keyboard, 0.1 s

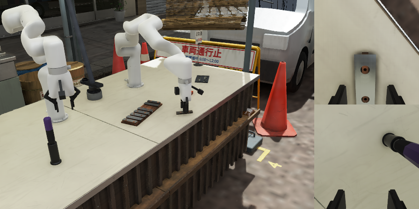R -415 514 1166, 1 100 0, -95 1 -32, 54. L 134 710 1545, 0 100 1, 14 1 -99, 51. Camera 757, -1 41 91, 100 3 0

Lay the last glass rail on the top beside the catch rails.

R> a13 r8 s15 e2
